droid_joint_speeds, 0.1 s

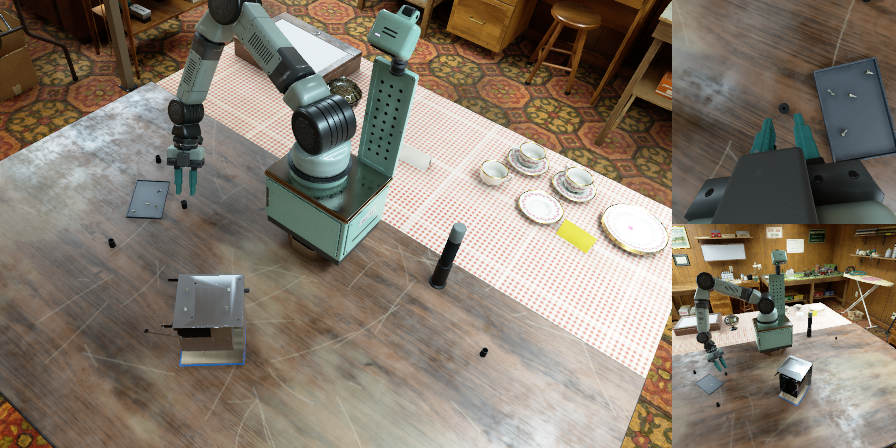R joints 103 61 26 114 5 25 -127, 153 -374 43, 40 29 -87, 59 -81 0, 28. Camera 862 542 1198, -58 -33 -75, -59 80 10

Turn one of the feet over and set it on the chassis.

[-0.10, 0.15, -0.02, -0.05, 0.00, -0.13, 0.03, 0.75]
